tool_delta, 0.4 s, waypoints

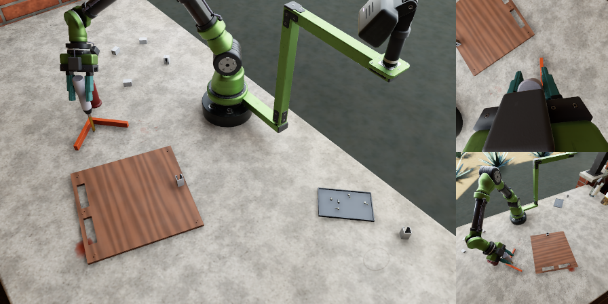R -434 812 964, -4 82 -57, -100 -2 4, 39. Camera 970, 0 74 68, 100 0 0

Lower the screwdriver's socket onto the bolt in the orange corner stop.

R510495505500501500490
